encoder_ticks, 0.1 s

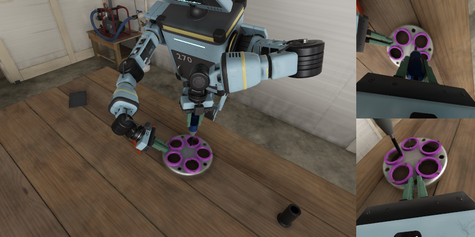R joints 92 -5 -78 36 -59 74 -93, 525 129 49, -39 72 -58, 88 48 0, 10. L joints 143 45 -120 119 -78 72 -68, 440 209 181, 1 0 -100, -71 70 -1, 33. Torso joints 405. Base. Camera 962 460 713, -63 -39 -67, -56 83 4
3097,1994,1161,2460,1376,2886,988,10,3679,2561,684,3398,1156,2868,1276,33,405,0,0,2048

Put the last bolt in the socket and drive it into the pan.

3095,1990,1157,2451,1370,2886,986,10,3676,2562,682,3396,1156,2866,1273,0,404,0,0,2048
